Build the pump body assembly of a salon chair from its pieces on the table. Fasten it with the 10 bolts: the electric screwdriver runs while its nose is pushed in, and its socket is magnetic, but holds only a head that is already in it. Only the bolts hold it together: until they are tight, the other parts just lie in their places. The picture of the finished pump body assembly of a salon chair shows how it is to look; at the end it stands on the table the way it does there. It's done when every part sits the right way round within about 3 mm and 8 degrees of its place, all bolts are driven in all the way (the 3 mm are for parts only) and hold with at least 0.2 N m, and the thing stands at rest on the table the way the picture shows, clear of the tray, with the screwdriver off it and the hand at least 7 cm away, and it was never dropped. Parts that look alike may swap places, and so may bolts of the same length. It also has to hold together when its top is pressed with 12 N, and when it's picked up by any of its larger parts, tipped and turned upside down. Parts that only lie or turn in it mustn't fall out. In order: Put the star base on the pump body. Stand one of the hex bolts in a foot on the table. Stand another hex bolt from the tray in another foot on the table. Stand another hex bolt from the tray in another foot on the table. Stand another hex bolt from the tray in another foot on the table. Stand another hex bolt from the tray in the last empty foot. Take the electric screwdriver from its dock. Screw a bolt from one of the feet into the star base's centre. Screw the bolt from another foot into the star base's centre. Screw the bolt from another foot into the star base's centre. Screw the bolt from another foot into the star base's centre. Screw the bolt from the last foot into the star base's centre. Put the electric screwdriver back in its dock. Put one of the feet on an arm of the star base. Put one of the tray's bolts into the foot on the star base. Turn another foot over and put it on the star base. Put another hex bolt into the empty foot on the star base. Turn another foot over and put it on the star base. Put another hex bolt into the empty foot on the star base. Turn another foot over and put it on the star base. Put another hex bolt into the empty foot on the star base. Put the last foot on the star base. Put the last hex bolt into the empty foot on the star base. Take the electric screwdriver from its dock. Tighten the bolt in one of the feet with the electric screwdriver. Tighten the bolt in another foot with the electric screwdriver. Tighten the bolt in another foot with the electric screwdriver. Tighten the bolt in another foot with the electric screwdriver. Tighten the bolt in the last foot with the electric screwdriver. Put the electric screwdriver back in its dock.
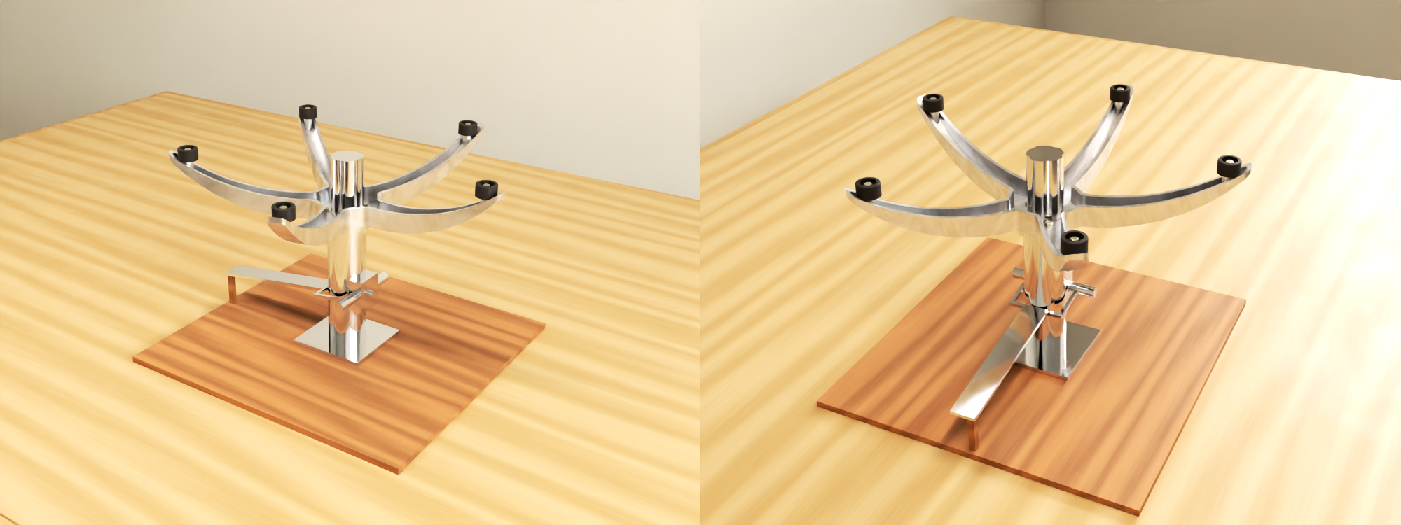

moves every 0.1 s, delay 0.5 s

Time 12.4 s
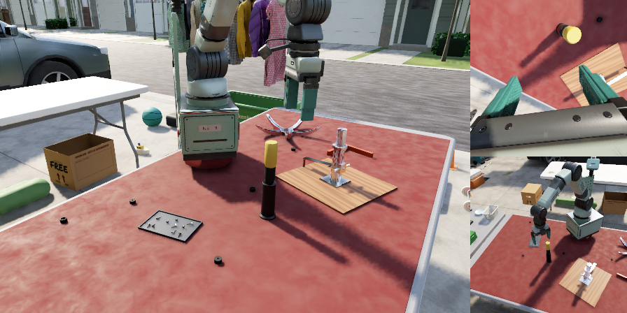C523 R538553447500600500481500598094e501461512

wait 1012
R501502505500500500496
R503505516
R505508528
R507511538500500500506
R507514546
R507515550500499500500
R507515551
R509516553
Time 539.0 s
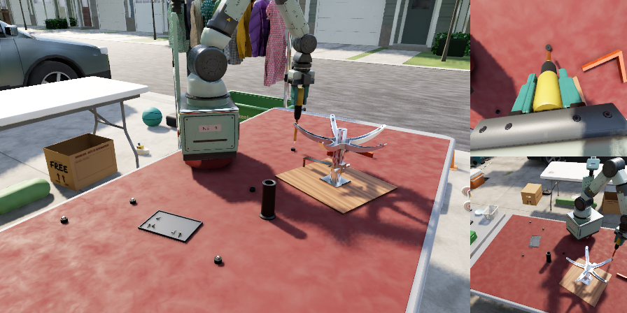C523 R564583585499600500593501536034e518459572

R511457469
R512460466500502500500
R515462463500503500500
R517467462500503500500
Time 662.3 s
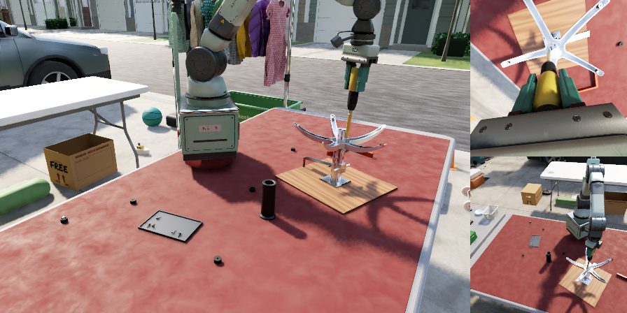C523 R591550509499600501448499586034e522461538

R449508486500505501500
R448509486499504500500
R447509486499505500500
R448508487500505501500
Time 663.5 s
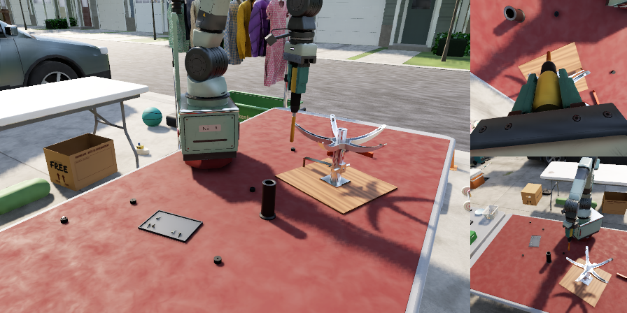C523 R542551494499600500463500593034e492449543

R447509486500505500500
R447509486500505501500
R448509486500505501500
R447510487500505501500
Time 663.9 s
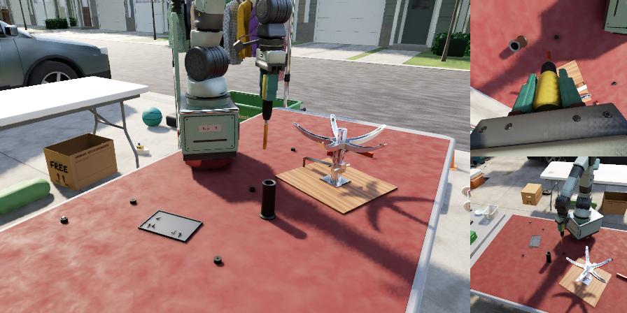C523 R521555489498600500470499595034e485448544

R448510487500505500500
R448509486500505500500
R448508485499505501500
R450508485500505501500
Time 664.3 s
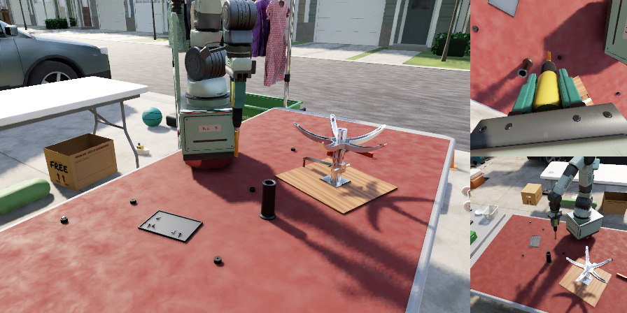C523 R499559483499600500477499597034e481448543

R450508485500505500500
R449508486500505500500
R447508486500505501500
R448508486500505501500
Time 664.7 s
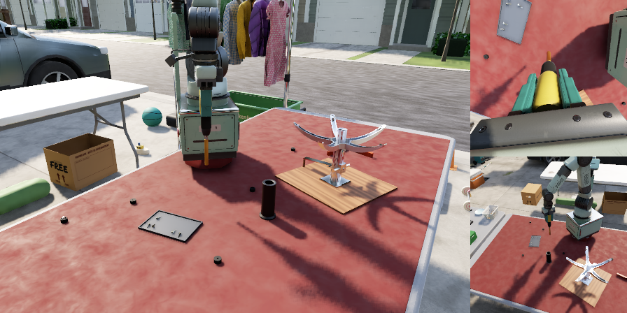C523 R477563477499600501484499599034e481449536

R449509485499504500500
R449509486499504500500
R447510487500505500500
R449509488500505500500
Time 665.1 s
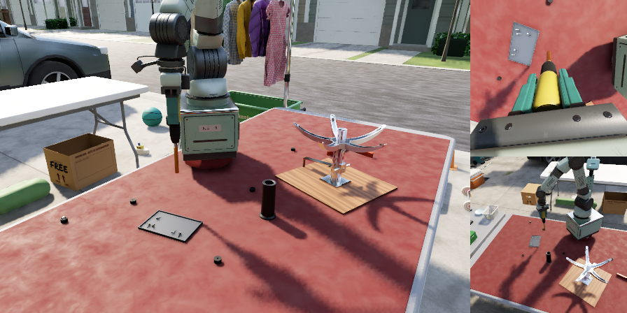C523 R456567471499600501491499600034e481452525

R448508487500505500500
R448508485499505500500
R449508485499505500500
R448509486499505500500
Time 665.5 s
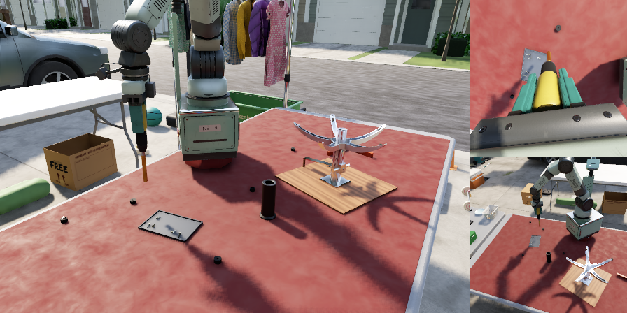C523 R434571465499600501498499600034e474458511

R450509488500505500500
R453510489500505501500
R459512490499504501500
R468514491499503500500
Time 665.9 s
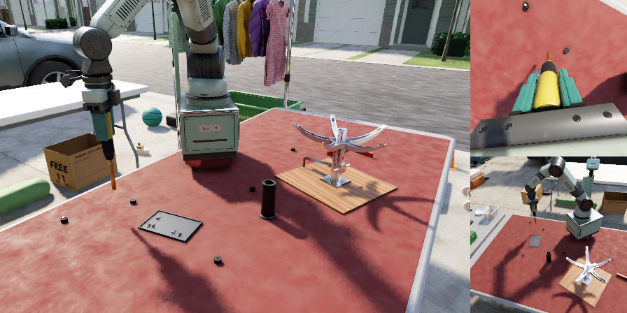C523 R413575459499600501505499600034e463466500

R479515494499502500500
R490515496
R497514498
R500510499
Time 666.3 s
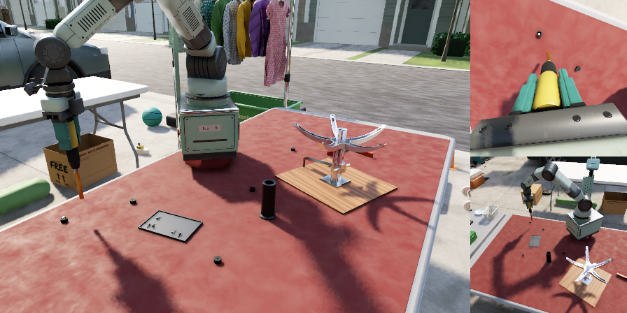C523 R392579454500600501512499599034e450477492

R500507500
hold
hold
hold
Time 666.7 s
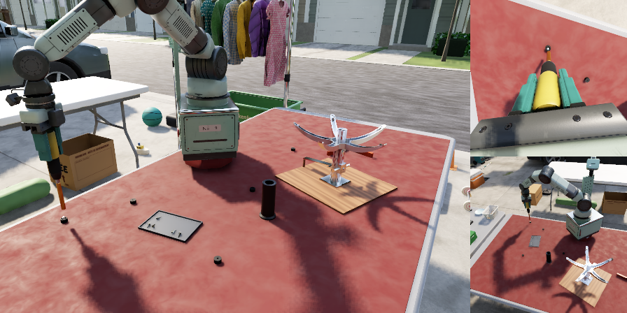C523 R383585451500600500515500599034e442485488

hold
hold
hold
hold
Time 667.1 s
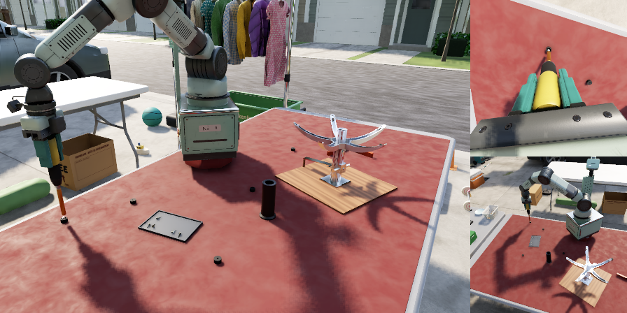C523 R383589450499600500515500599034e441486487

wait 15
R500500500
hold
R499502500
R498503501
R498503501
R498502500
R499502500
R499502500
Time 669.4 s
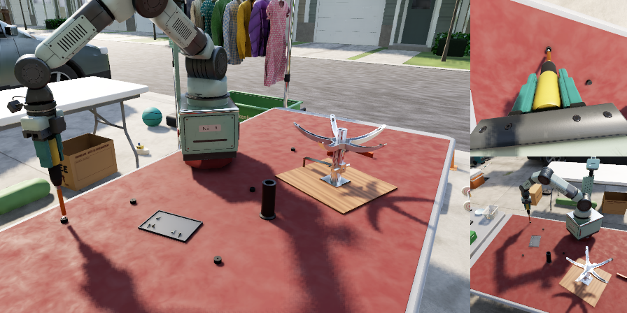C523 R383589450499600500515500599034e442487487

hold
R500500500
hold
hold
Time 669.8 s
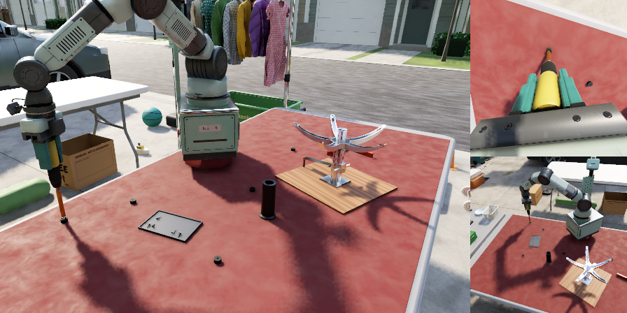C523 R382590451499600500515500599034e441487487

hold
hold
hold
hold
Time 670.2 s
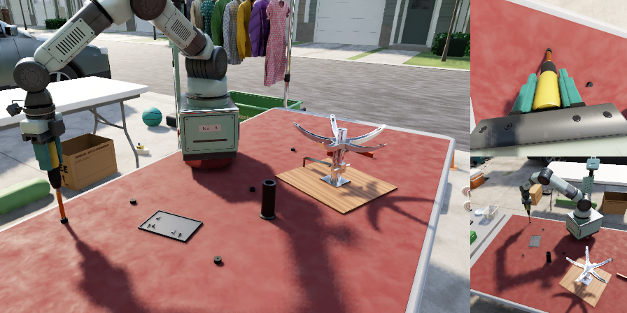C523 R382591451499600500515500599034e440488487

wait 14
R500499501
hold
hold
hold
hold
hold
hold
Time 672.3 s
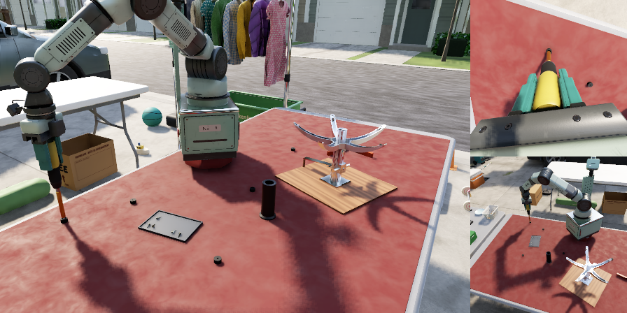C523 R382591451499600500515500599034e440488487

hold
hold
hold
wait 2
R500501500
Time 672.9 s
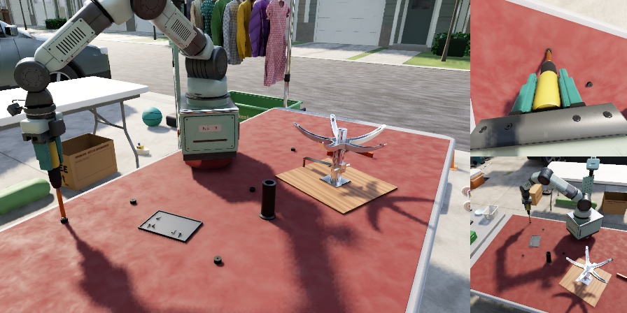C523 R382591451499600500515500599034e440488487

R500502500
R500499500
hold
hold
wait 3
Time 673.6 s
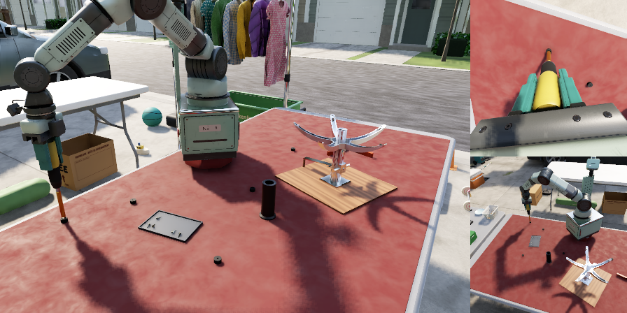C523 R382591451499600500515500599034e440488487

hold
hold
hold
hold
